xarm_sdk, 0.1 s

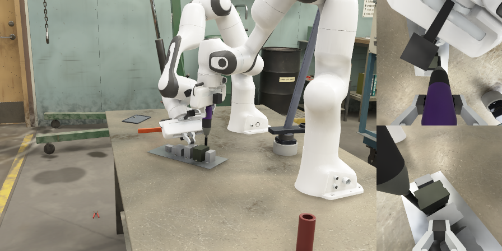R 403 -25 827, -17 80 -57, 98 20 -2, 0. L 349 13 950, 1 -1 -100, -75 -66 0, 37. Camera 793 1524 1346, -23 -93 -27, -97 23 1
right.set_servo_cartesian([403.4, -24.5, 827.1, -177.9, -55.1, 99.6])
right.set_gripper_position(0)
left.set_servo_cartesian([348.6, 12.9, 949.9, -179.7, -0.6, -48.7])
left.set_gripper_position(391)

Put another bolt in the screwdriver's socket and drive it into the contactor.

right.set_servo_cartesian([402.3, -24.9, 823.2, -177.6, -54.9, 99.3])
left.set_servo_cartesian([348.3, 14.0, 949.9, -179.7, -0.4, -48.7])
left.set_gripper_position(0)
